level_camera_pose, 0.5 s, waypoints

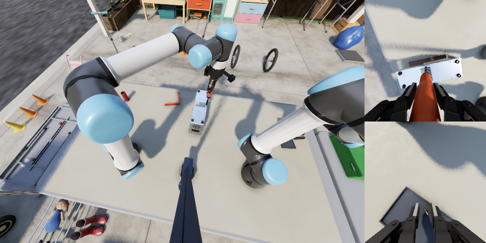R 733 799 326, -39 89 -23, -52 -1 86, 22. L 166 511 502, 1 100 0, -43 1 -90, 42. Camera 846, 0 87 49, 100 0 0
R683700331461589477448499586022 L542628375501600500457501410042

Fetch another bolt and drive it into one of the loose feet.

R683700332462590477448500586022 L542628375501600500457501410033
